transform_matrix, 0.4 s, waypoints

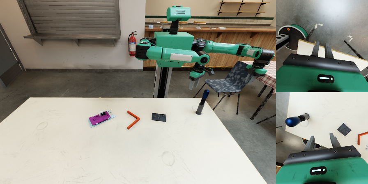R 537 75 1042, 0 0 -100, 62 -79 0, 54. L 474 522 1045, 0 0 -100, 98 18 0, 20. Base. Camera 1297 -335 1510, -83 2 -56, 1 100 1
right matrix: 0.787 0.617 0.003 0.537 0.617 -0.787 -0.001 0.075 0.002 0.003 -1.000 1.042; gripper: 0.054
left matrix: -0.179 0.984 0.001 0.474 0.984 0.179 -0.001 0.522 -0.001 0.001 -1.000 1.045; gripper: 0.020
base: 0.000 0.000 0.000

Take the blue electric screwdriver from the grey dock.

right matrix: 0.765 0.645 0.000 0.516 0.645 -0.765 0.001 0.203 0.000 0.000 -1.000 1.023
left matrix: -0.179 0.984 0.002 0.474 0.984 0.179 -0.001 0.522 -0.001 0.001 -1.000 1.046
